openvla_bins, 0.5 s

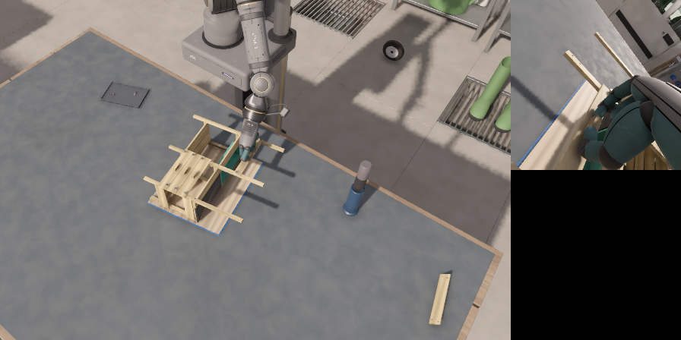R -20 -41 1293, -3 62 79, -44 70 -56, 5, tips 14 27 90, 15 51 91, 6 38 53. Base. Camera 1138, 1 -59 -81

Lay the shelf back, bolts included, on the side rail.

128 128 128 128 128 128 32 128 124 129 128 132 129 128 128 130 128 128 128
